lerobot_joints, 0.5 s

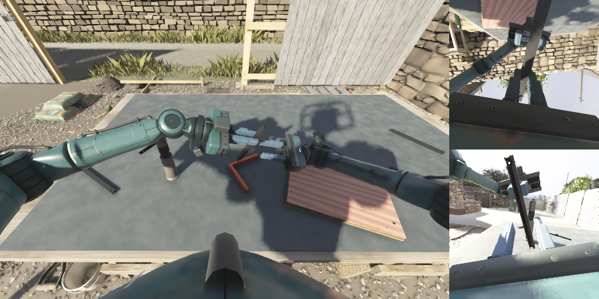R joints 59 45 -85 71 8 76 -139, 486 -120 152, -9 96 26, 95 0 32, 34. L joints 69 34 -77 101 121 -28 112, 465 -75 213, 8 -96 -26, 95 -1 32, 13. Torso joints 325. Base. Head 0 43. Camera 112 0 499, 73 0 -68, 0 -100 0
{"right_j1.pos": 59.3, "right_j2.pos": 44.5, "right_j3.pos": -85.5, "right_j4.pos": 70.6, "right_j5.pos": 7.6, "right_j6.pos": 75.6, "right_j7.pos": -138.6, "right_grip.pos": 31, "left_j1.pos": 69.2, "left_j2.pos": 34.2, "left_j3.pos": -76.8, "left_j4.pos": 101.0, "left_j5.pos": 120.6, "left_j6.pos": -28.4, "left_j7.pos": 111.5, "left_grip.pos": 12, "t1.pos": 325.3, "forward.pos": 0.0, "left.pos": 0.0, "turn_left.pos": 0.0, "pan.pos": 0.1, "tilt.pos": 42.9}

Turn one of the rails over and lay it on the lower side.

{"right_j1.pos": 59.6, "right_j2.pos": 43.4, "right_j3.pos": -85.4, "right_j4.pos": 73.1, "right_j5.pos": 7.8, "right_j6.pos": 71.9, "right_j7.pos": -138.9, "right_grip.pos": 31, "left_j1.pos": 69.2, "left_j2.pos": 34.2, "left_j3.pos": -76.8, "left_j4.pos": 101.0, "left_j5.pos": 120.6, "left_j6.pos": -28.4, "left_j7.pos": 111.5, "left_grip.pos": 0, "t1.pos": 325.4, "forward.pos": 0.0, "left.pos": -0.3, "turn_left.pos": 0.0, "pan.pos": 0.0, "tilt.pos": 42.9}
